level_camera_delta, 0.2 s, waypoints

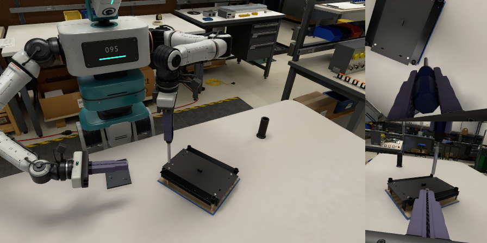R -189 625 633, 95 14 27, 28 0 -96, 2. L -36 502 660, 0 100 0, -8 0 -100, 29. Base. Camera 782, 1 57 82, 100 -2 0

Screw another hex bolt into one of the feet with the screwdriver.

R500500500500500500499 L454485492500500500471 B500500500
